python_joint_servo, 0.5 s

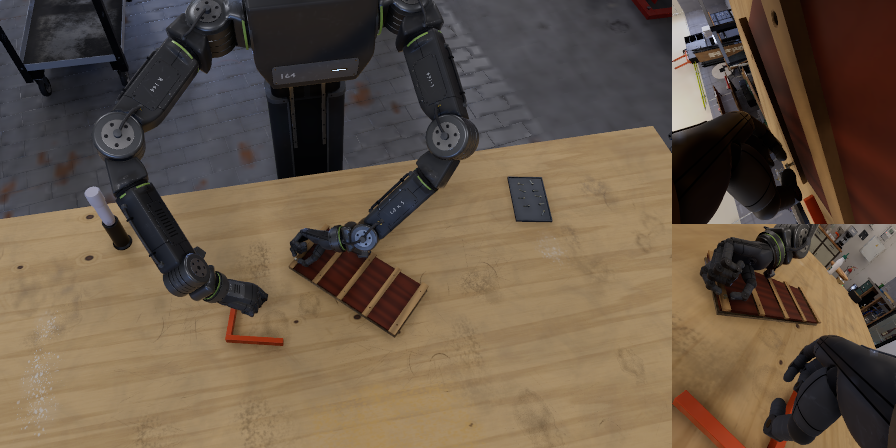R joints 75 46 -108 71 132 -46 -83, 530 -227 76, 0 0 -100, 12 99 0, 12, tips 14 22 90, 14 56 92, 5 36 62, -8 34 55, -18 33 50. L joints 68 13 -127 75 18 30 -36, 406 -107 29, 41 -79 -46, 90 42 8, 4, tips 15 -27 91, 15 -52 92, 5 -36 62, -8 -34 55, -18 -33 50. Torso joints 771. Base. Camera 1076 -133 1200, -54 10 -84, 18 98 1
right.servo_j([1.306, 0.807, -1.876, 1.247, 2.308, -0.801, -1.457])
right.gripper.move(0.012)
right.move_thumb(0.014, 0.022, 0.090)
right.move_index(0.014, 0.056, 0.092)
right.move_middle(0.005, 0.036, 0.062)
right.move_ring(-0.008, 0.034, 0.055)
right.move_little(-0.018, 0.033, 0.050)
left.servo_j([1.186, 0.228, -2.223, 1.311, 0.306, 0.530, -0.627])
left.gripper.move(0.004)
left.move_thumb(0.015, -0.027, 0.091)
left.move_index(0.015, -0.052, 0.092)
left.move_middle(0.005, -0.036, 0.062)
left.move_ring(-0.008, -0.034, 0.055)
left.move_little(-0.018, -0.033, 0.050)
torso.move(0.771)
base.move(0.000, 0.000, 0.000)

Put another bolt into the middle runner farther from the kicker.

right.move_index(0.015, 0.057, 0.092)
left.servo_j([1.206, 0.247, -2.220, 1.353, 0.310, 0.509, -0.619])
